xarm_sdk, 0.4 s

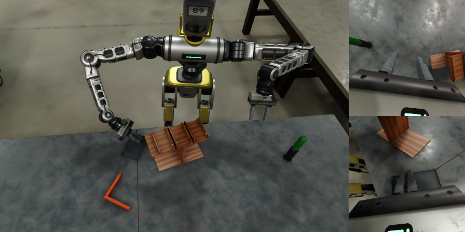R 393 -263 815, 23 75 -62, 97 -26 4, 6. L 408 291 1063, 42 0 -91, 0 -100 0, 50. Base. Camera 1067 -77 1880, -62 0 -78, -4 100 3
right.set_servo_cartesian([393.0, -262.7, 814.6, 176.1, -51.8, 78.2])
right.set_gripper_position(45)
left.set_servo_cartesian([407.8, 290.7, 1063.0, -180.0, -25.0, 0.0])
left.set_gripper_position(385)
base.move(0.0, 0.0, 0.0)

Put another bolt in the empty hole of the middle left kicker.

right.set_servo_cartesian([392.7, -244.9, 899.1, 166.0, -34.3, 88.9])
right.set_gripper_position(0)
left.set_servo_cartesian([407.4, 290.5, 1062.9, -180.0, -25.0, 0.0])
base.move(-0.1, -0.1, 0.0)
